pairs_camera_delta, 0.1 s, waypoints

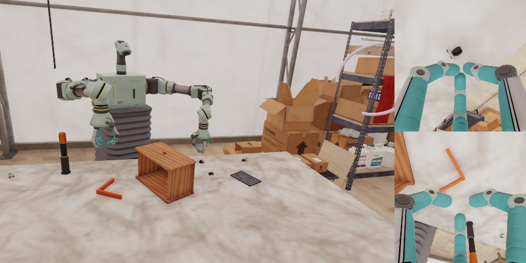R -408 59 1160, -7 95 32, -97 1 -24, 28, tips 0 -22 133, 19 11 133, -19 11 133. L 26 122 1647, -7 95 31, -97 -13 18, 5, tips 0 13 142, 8 -5 141, -8 -5 141. Base. Camera 705, 6 -95 -31

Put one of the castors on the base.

R: position x=+0 y=+0 z=+0 rotation rx=+0.1 ry=+0.0 rz=+0.0 grip=-1 thumb thumb_x=+0 thumb_y=+0 thumb_z=+0 index index_x=+0 index_y=+0 index_z=+0 middle middle_x=+0 middle_y=+1 middle_z=+0 | L: position x=-9 y=+31 z=+4 rotation rx=-0.1 ry=+1.7 rz=+0.6 grip=+20 thumb thumb_x=+0 thumb_y=+7 thumb_z=+4 index index_x=+10 index_y=-6 index_z=+6 middle middle_x=-10 middle_y=-6 middle_z=+6 | base forward=+0 left=+0 turn_left=-0.1
